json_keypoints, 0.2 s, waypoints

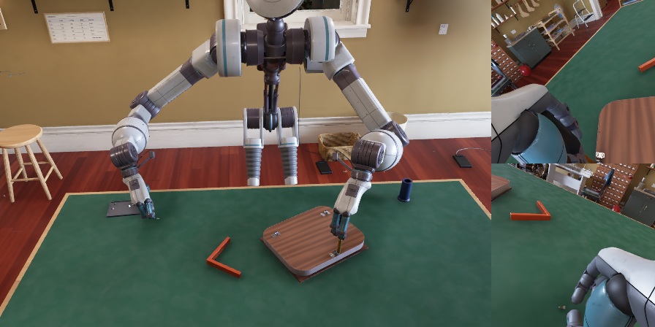R 536 -507 785, -7 22 -97, 98 19 -2, 2, tips 24 42 133, 27 75 135, 9 54 93. L 800 161 911, -1 -2 -100, -88 47 0, 22, tips 24 -37 153, 34 -79 154, 9 -80 155. Base. Camera 1793 -144 1795, -85 0 -53, 2 100 -3
{"right": {"points": [544.2, -533.8, 901.8, 525.1, -509.4, 785.3, 547.2, -505.2, 784.8], "thumb": [24.4, 41.6, 132.8], "index": [26.8, 74.9, 135.4], "middle": [8.7, 54.1, 92.9]}, "left": {"points": [801.5, 163.7, 1031.4, 781.7, 171.2, 911.4, 818.5, 151.6, 911.4], "thumb": [23.7, -37.2, 152.9], "index": [33.9, -78.5, 154.4], "middle": [8.7, -80.0, 154.7]}, "base": [0.0, 0.0, 0.000]}

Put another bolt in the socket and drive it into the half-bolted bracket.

{"right": {"points": [544.0, -533.7, 901.9, 524.9, -509.4, 785.4, 547.0, -505.1, 784.8], "thumb": [24.4, 41.7, 132.8], "index": [26.8, 74.6, 135.3], "middle": [8.7, 54.2, 93.1]}, "left": {"points": [801.2, 163.6, 1032.6, 788.0, 167.6, 912.6, 811.7, 155.0, 912.6], "thumb": [24.7, -63.1, 143.9], "index": [31.6, -65.9, 150.4], "middle": [8.2, -66.6, 148.6]}, "base": [0.0, 0.1, 0.000]}
